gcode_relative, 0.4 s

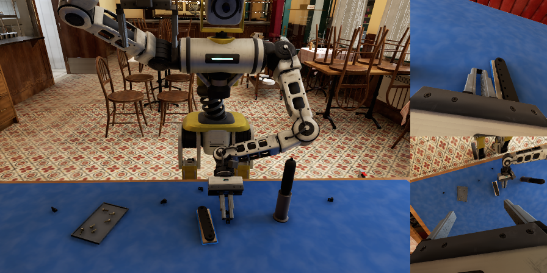R 347 -206 516, 0 0 -100, 0 100 0, 110. L 430 3 28, 88 0 -48, 1 -100 1, 12. Base. Camera 1024 -98 588, -90 4 -44, 4 100 2

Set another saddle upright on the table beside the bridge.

T2 G91 G1 X0.0 Y-0.8 Z-6.6 A0.4 B-0.4 C-0.5 S8.1
